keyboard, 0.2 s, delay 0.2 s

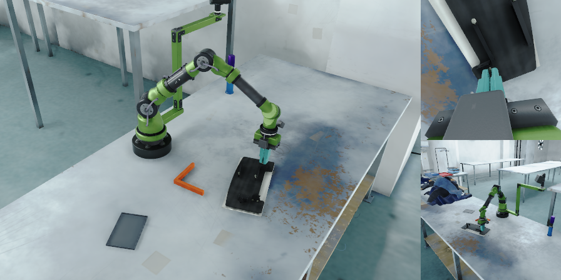R 243 953 1262, -3 100 -6, -85 1 52, 6. Camera 1005, 2 56 83, 100 -3 0

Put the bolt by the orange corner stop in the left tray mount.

> f2 x6
